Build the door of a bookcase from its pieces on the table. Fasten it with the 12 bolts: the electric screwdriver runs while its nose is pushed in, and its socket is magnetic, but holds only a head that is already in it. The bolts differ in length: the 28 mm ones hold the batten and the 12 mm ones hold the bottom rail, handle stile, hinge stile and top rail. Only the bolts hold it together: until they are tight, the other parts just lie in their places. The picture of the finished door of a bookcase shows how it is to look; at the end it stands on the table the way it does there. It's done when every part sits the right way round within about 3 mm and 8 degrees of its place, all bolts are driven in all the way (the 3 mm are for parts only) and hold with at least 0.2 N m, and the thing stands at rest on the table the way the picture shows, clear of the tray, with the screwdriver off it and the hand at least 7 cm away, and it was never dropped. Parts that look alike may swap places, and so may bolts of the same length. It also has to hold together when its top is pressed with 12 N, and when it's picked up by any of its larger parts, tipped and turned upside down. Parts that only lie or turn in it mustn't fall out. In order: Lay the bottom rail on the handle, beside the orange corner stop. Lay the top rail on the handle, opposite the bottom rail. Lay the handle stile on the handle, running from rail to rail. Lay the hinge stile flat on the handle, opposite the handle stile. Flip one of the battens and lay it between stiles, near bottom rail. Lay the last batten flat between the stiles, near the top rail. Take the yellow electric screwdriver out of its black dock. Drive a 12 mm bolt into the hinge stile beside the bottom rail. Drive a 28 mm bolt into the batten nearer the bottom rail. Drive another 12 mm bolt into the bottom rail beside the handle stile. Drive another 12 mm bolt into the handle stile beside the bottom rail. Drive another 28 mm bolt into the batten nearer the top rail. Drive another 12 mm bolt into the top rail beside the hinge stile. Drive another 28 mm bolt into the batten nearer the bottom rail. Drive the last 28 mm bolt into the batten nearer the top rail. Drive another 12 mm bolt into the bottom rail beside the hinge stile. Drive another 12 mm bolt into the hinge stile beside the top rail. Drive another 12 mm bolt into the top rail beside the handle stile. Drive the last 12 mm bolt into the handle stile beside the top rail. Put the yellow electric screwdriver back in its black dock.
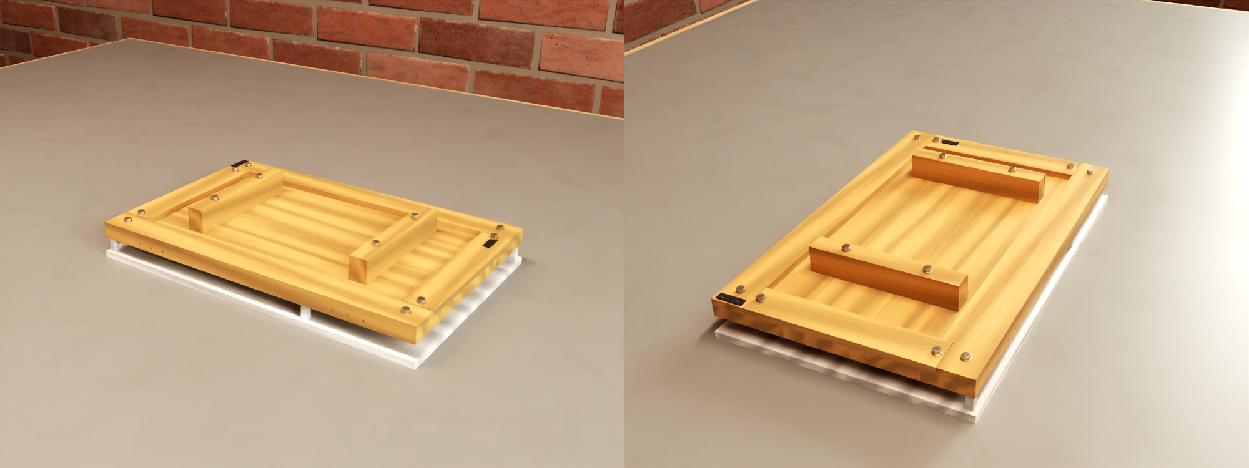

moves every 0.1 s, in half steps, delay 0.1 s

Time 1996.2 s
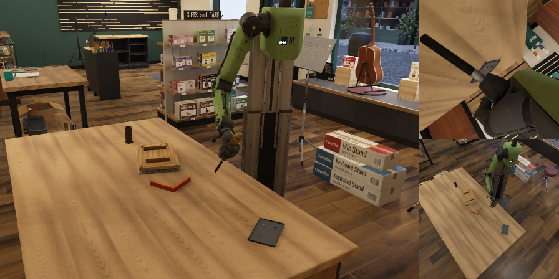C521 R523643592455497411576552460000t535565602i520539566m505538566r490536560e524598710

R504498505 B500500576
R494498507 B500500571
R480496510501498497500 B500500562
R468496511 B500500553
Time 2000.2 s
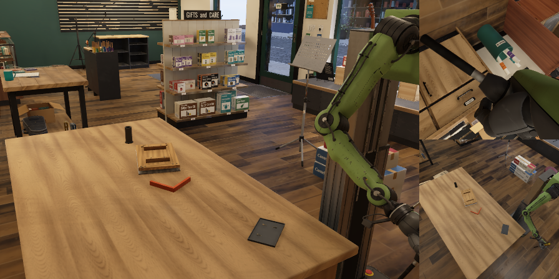C521 R643644426489503401585551492000t535565602i520539566m505538566r490536559e607591534

Rr499508495 B518500500
B511500500
hold
hold
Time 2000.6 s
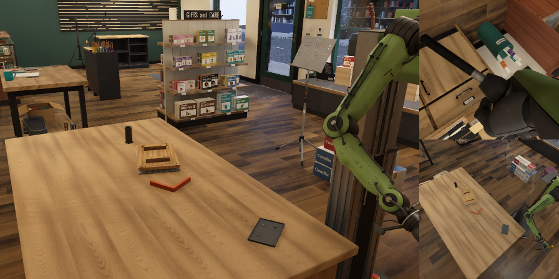C521 R647644419489503401585551493000t535565602i520539566m505538566r490536560e610591527

hold
hold
hold
Ri500508492
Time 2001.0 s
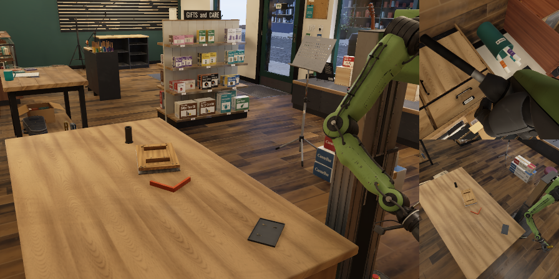C521 R646644419489503401586551492000t535565602i520539566m505538566r490536560e611591527

hold
Rr500508494
Rm500508494
Ri501508491
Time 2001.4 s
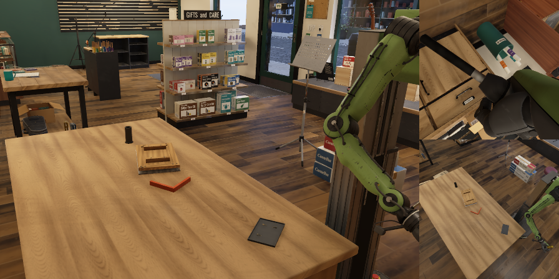C521 R647644419489503401586551493000t535565602i520539566m505538566r490536560e611591527

R500498500
hold
R501502502
R502514504e499514503
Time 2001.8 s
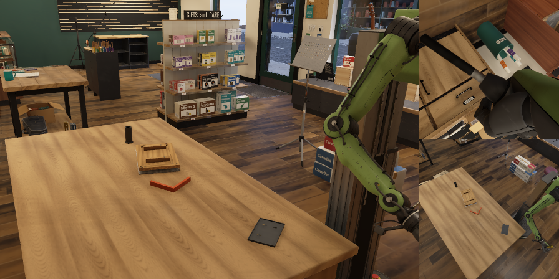C521 R647644418489503401585551492000t535565602i520539566m506538566r491536560e611591527

R502528504e496532502
R501540502e496542502
R498538501e497540499
R498528501
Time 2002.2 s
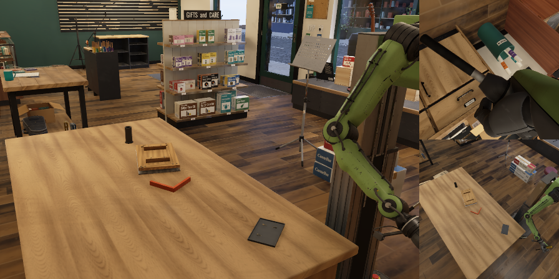C521 R647650419489503401585551492000t535565602i520539566m506538566r491536560e611597527

hold
R502498504
hold
hold
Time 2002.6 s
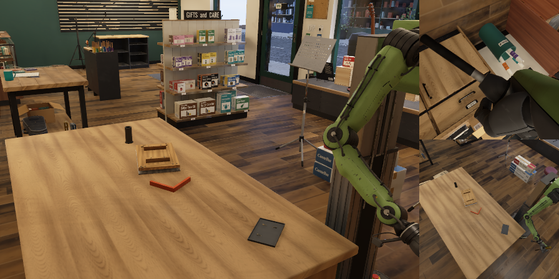C521 R647653418489503401585551492000t535565602i520539566m506538566r491536560e611600527

Rr499507494
hold
R500496504
R489492509498494496500
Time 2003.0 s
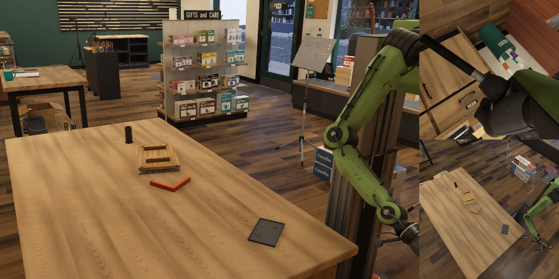C521 R647654419489503401585551492000t535565602i520539566m506538566r490536559e611600527

R473486513495488493500
R457480517492482490500
R449474523490476487500
R441474535493472483500
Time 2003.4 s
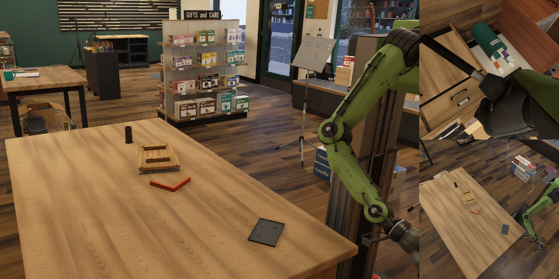C521 R641650421498498400589546497000t535565602i520539566m506538566r490536559e606597527

R438476545497472482500
R434476555501472482500m500508495
R432478565506472482500
R427482571512472482500
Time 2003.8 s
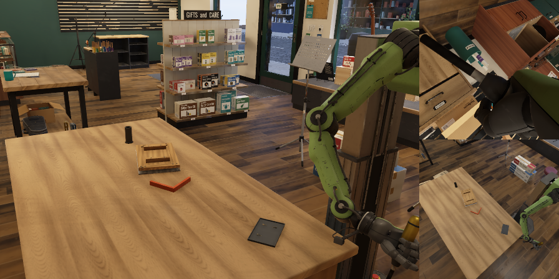C521 R628646431518496402592535516000t535565602i520539566m506538566r490536559e594587527

R424484572518476482500
R420488574523480482500
R421488571527484482500
R422492569531490485500
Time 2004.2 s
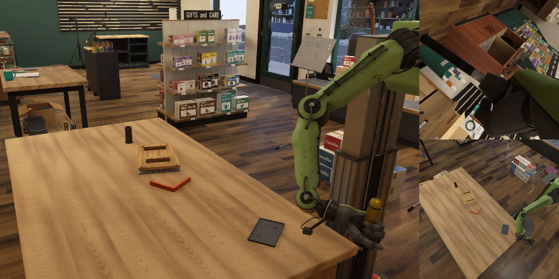C521 R612643446534506406592519535000t535565602i520539566m506538566r490536559e587578527

R427494565534494488500
R429498559537498491500
R431498554538502493500
R434502549536506494500
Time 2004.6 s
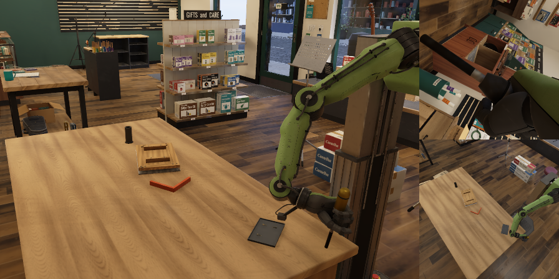C521 R597643459539526412591502541000t535565602i520539566m506538566r490536559e583572527

R438504545537510496500
R442506539536512498500r499508494
R444508536537514500500
R445510534535518501500
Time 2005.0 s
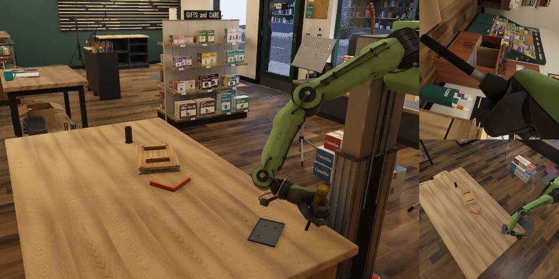C521 R584645469534547419594489533000t535565602i520539566m506538566r490536559e581568528

R446512533533520502500
R448512530533520502500
R449512529532522504500
R450512527530522505500
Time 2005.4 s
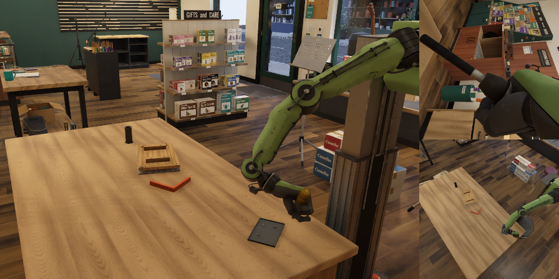C521 R572648476523566428597484516000t535565602i520539566m506538566r490536559e580567529

R452514524530524505500
R450514525528526506500
R450514525528528506500i501508491
R450514527526528506500
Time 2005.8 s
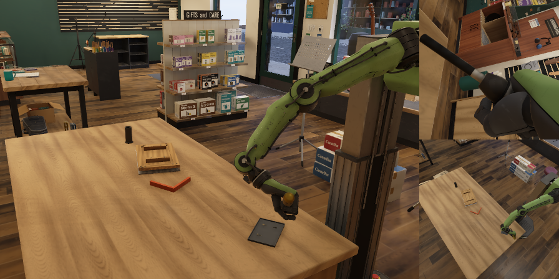C521 R561652482509580441599486495000t535565602i520539566m506538566r490536559e579565530

R452514526525528507500m499508495
R452514526525530507500
R454514525522532506500r500508494
R454514525520532507500
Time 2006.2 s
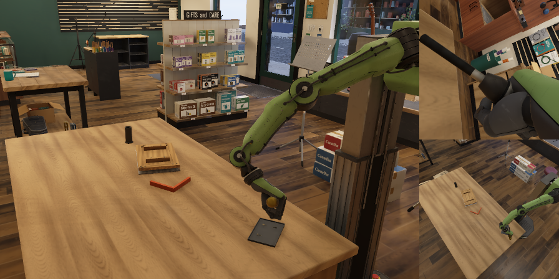C521 R551655487494589456596493473000t535565602i520539566m505538566r490536559e578565531

R454514525518532508500
R455514527518532508500
R457514526518534508500
R457514526516534508500m500508494
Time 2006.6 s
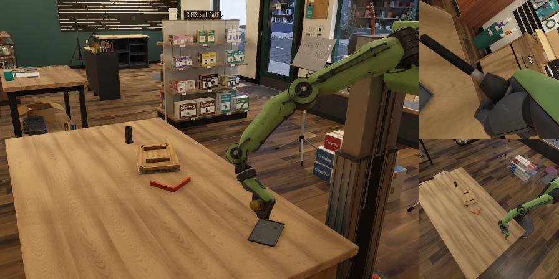C521 R541658494481594471587502451000t535565602i520539566m505538566r491536559e578565533

R459514526515534509500
R460516529514534507500
R463516530512536508500r499508494
R463516530510536509500
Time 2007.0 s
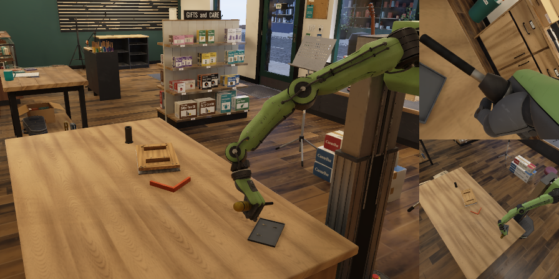C521 R532662500471595487572513431000t535565602i520539566m505538566r491536559e578565535

R465514530510536509500m501508495
R467516531509536507500
R471516529507536508500
R472518531506536508500
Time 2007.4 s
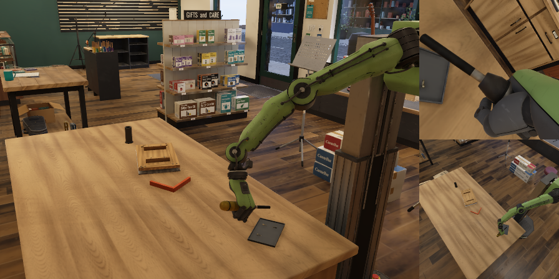C521 R525665507464593502550522416000t535565602i520539566m506538566r490536559e579566537

R474518530506536508500
R474516532504536509500
R478516531504538509500m499508494
R481518532503538507500
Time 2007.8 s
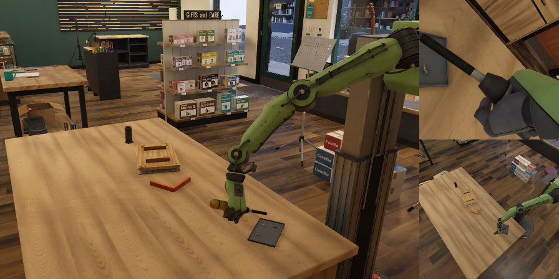C521 R519669514460591516525527407000t535565602i520539566m506538566r490536559e580568539

R483518533501536508500
R487520531501536508500
R491520532501536508500
R495522530501536508500
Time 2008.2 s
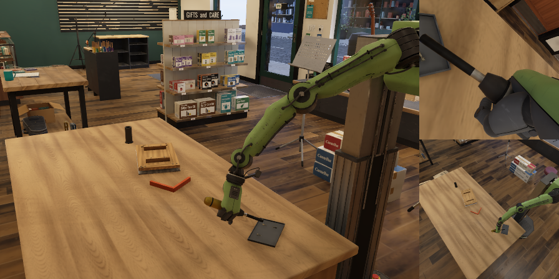C521 R516673521461588527498529404000t535565602i520539566m505538566r490536559e581570542

R498522531499536509500m500508495e511516511
R500520530499534509500
R502514527499532509500
R502514521499526507500
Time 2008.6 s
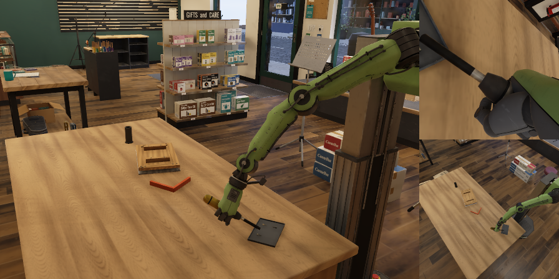C521 R516678528463586536472527408000t535565602i520539566m505538566r490536559e583573544

R500508515500518504500
R501504508499510503500
hold
hold
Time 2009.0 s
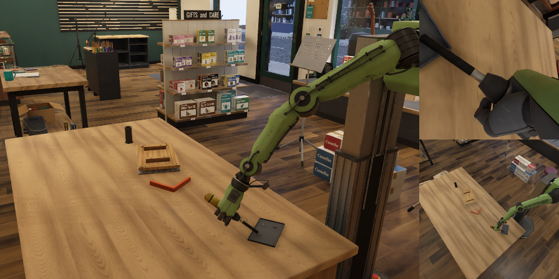C521 R517680531465585540460525412000t535565602i520539566m505538566r490536559e584574546

hold
hold
hold
hold
hold
hold
hold
Ri501508492
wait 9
Rm501508494
Ri500508491
hold
Rm500508494
hold
hold
hold
Rm499508494
Ri501508491r499508495
hold
hold
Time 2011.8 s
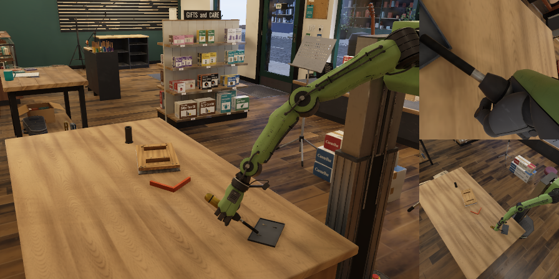C521 R517680531465585540461525412000t535565602i520539566m505538566r490536560e584574546

hold
Rr499508494
hold
hold
hold
hold
hold
Rr500508494
Rm501508495
hold
hold
hold
hold
hold
Rm499508494
hold
hold
hold
hold
hold
Ri501508491
hold
Rr499507494
hold
hold
hold
hold
Rm500508494
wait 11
Rm501508495
hold
hold
hold
hold
Rm499508495
hold
hold
hold
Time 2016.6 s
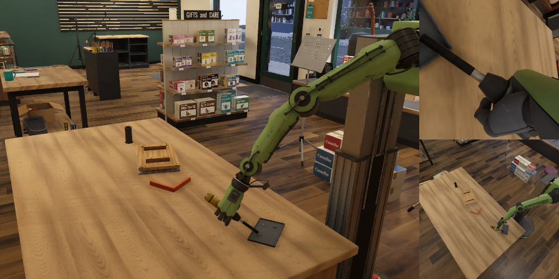C521 R517680531465585540461525412000t535565602i520539566m505538566r490536560e584574546

Rm500508494
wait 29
Ri500508491
hold
hold
hold
hold
Rr500508494
hold
hold
Ri501508491
hold
hold
hold
hold
hold
hold
hold
Rr499508494
hold
Rm500508495
hold
hold
hold
hold
hold
hold
hold
hold
hold
hold
Rm500508494
hold
Ri501508491
hold
hold
hold
hold
hold
hold
hold
hold
hold
hold
hold
hold
hold
hold
Rr499508494
hold
hold
hold
hold
hold
hold
hold
hold
hold
hold
hold
hold
hold
Ri501508492
hold
hold
hold
hold
hold
R498500501
R494504507498502501500
R495508513498504501500
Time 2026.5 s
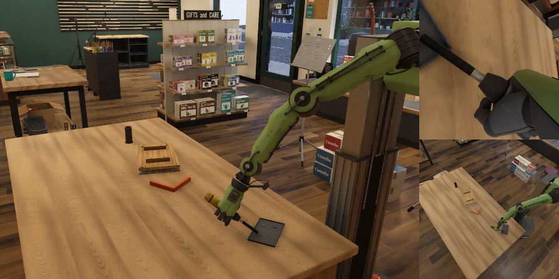C521 R516680531465585540461525412000t535565602i520539566m506538566r490536560e584575546

R497508514498504501500
R499504507i501508491
R501502502
R504502498
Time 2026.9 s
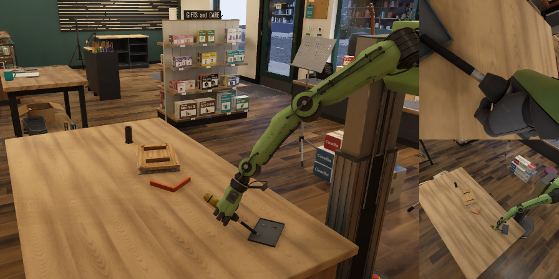C521 R516682534465585540458524412000t535565602i520539566m506538566r490536560e587579545

R505500496
R503500497497500499500
R502500499
hold
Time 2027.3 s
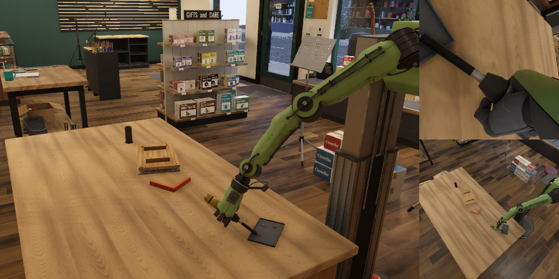C521 R516682533466585540459524412000t535565602i520539566m506538566r490536559e587579545

R504500498
hold
R504500498m499508495
R504498500
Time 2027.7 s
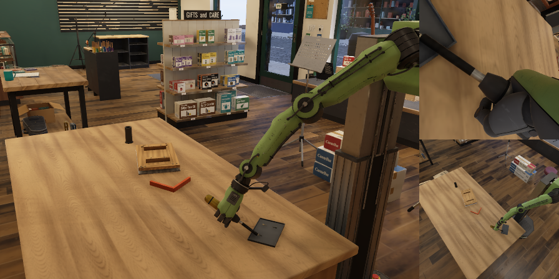C521 R517683533466585539459524412000t535565602i520539566m506538566r490536559e587580544

R506498504500502500500
R508498503500504500500
R511498500500504500500i500508491
R514498497m500508495
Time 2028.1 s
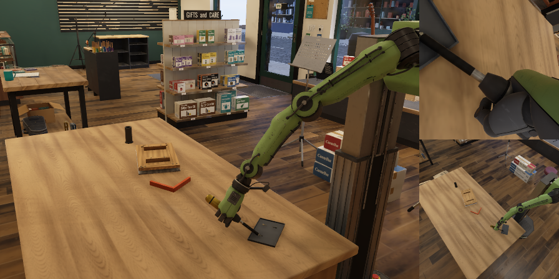C521 R518683534467585540457525413000t535565602i520539566m505538566r490536560e586578546

R514498497
R513498495500500500500
R514496497
R513498495500500500500
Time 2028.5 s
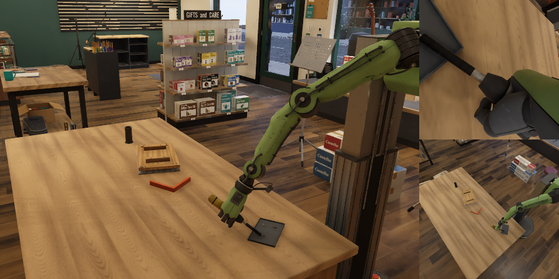C521 R521683533468585541456525414000t535565602i520539566m505538566r490536560e585575547

R514498497m501508494
R513498495500502500500i501508491
R513496495
R513496495
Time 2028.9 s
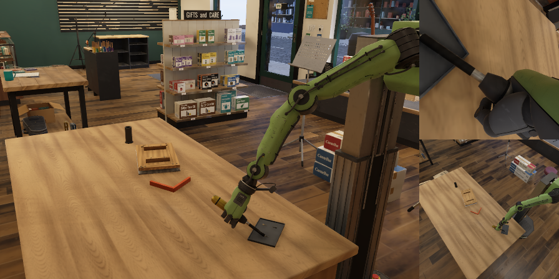C521 R523683532468585542456526414000t535565602i520539566m506538566r490536560e583573548

R513498495500500500500
R512498497
R508498499
R502498499
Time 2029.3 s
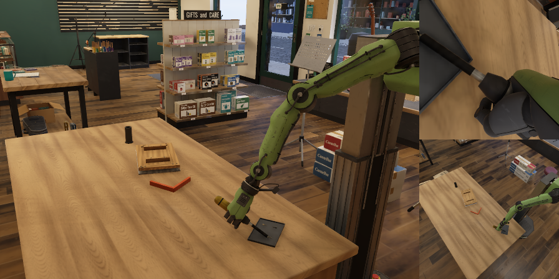C521 R526683531468585543456527414000t535565602i520539566m506538566r490536560e582571549

hold
Rm499508494
hold
hold
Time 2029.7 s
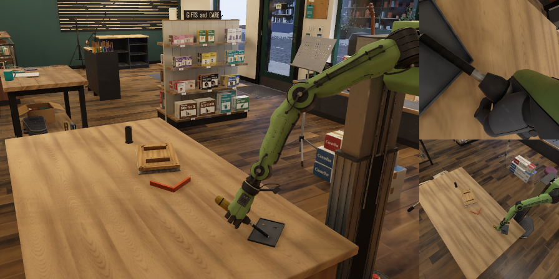C521 R526683531468585543456527414000t535565602i520539566m506538566r490536560e582571549

hold
hold
hold
hold
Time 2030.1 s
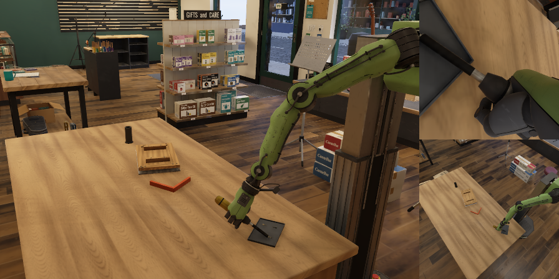C521 R526683531468585543456527414000t535565602i520539566m505538566r490536560e582571549

hold
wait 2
Rm500508495
hold
Ri501508492r500507493
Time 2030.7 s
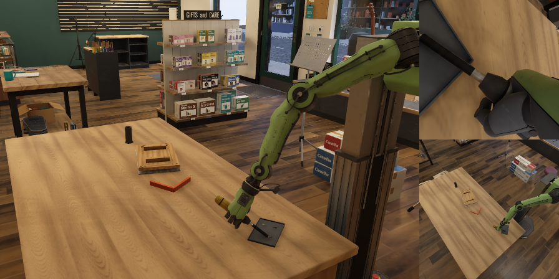C521 R526683531468585543456527414000t535565602i520539566m505538566r490536560e582571549

hold
Rm501508494
hold
hold
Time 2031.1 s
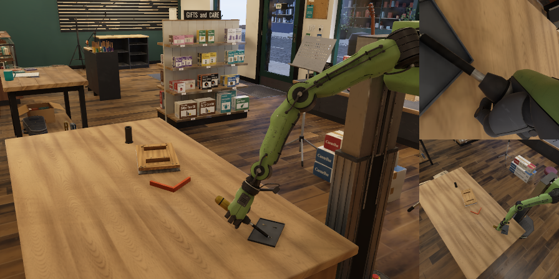C521 R526683531468585543456527414000t535565602i520539566m506538566r491536559e582571549

hold
hold
Rm499508495r499508494
hold
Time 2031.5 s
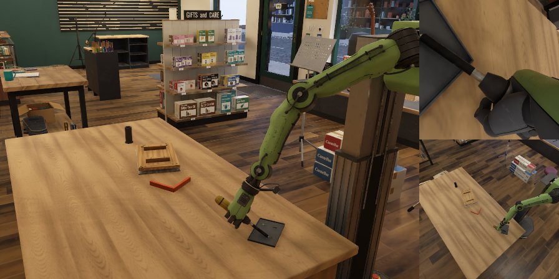C521 R526683531469585543456527414000t535565602i520539566m506538566r491536559e582571549

hold
hold
hold
Ri501508491
hold
hold
hold
Rm500508494
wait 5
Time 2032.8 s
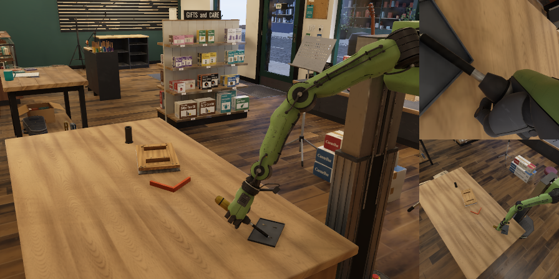C521 R526683531468585543456527414000t535565602i520539566m505538566r490536559e582571549

hold
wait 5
Rr499508495
hold
hold
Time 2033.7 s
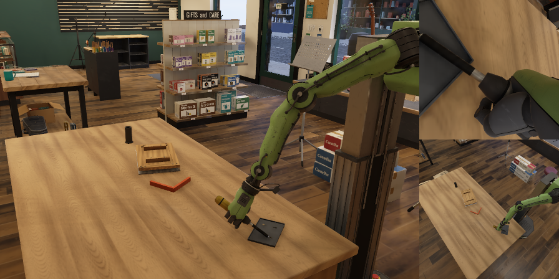C521 R526683531468585543456527414000t535565602i520539566m505538566r490536560e582571549

hold
hold
hold
hold
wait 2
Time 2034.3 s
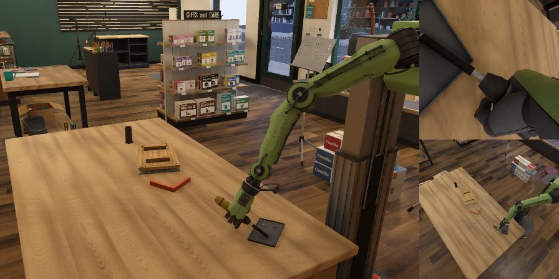C521 R526683531468585543456527414000t535565602i520539566m505538566r490536560e582571549

Rr499508494
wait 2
Rr500508494
hold
Rm500508495
Ri500508491
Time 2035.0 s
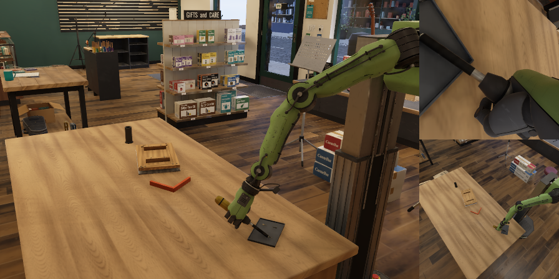C521 R526683531468585543456527414000t535565602i520539566m505538566r491536560e582571549

hold
hold
hold
hold
Rm500508494
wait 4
Rr499507493
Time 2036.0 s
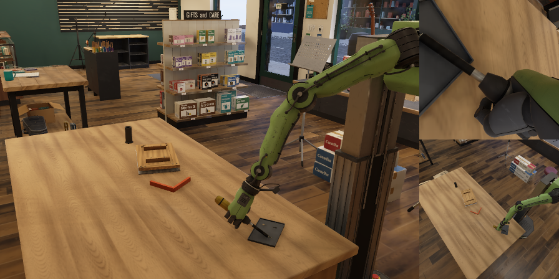C521 R526683531468585543456527414000t535565602i520539566m505538566r491536560e582571549

R502498499
R506498504498504501500i501508491
R509498507498506501500
R511498506498506501500
